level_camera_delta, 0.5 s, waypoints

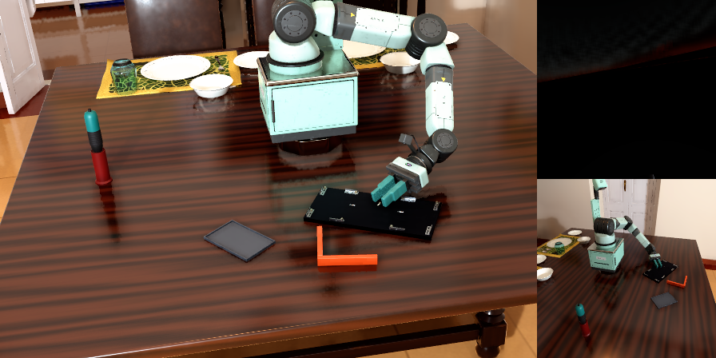R 221 918 1514, -75 29 -59, 61 0 -79, 24. Camera 947, -3 49 87, 100 6 0

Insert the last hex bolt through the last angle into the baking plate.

R500501500500500500476
